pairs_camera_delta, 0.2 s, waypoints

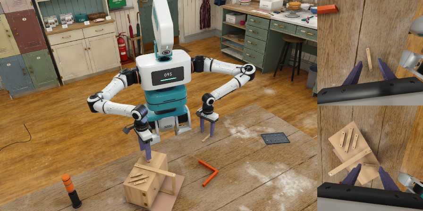R -68 246 1282, 8 83 55, -46 -46 76, 68. L 316 179 1610, 8 84 54, -72 -33 61, 60. Base. Camera 1854, -8 -83 -55

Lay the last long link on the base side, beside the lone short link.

L: position x=+1 y=+5 z=+3 grip=-19 | base forward=+0 left=+0 turn_left=+0.0
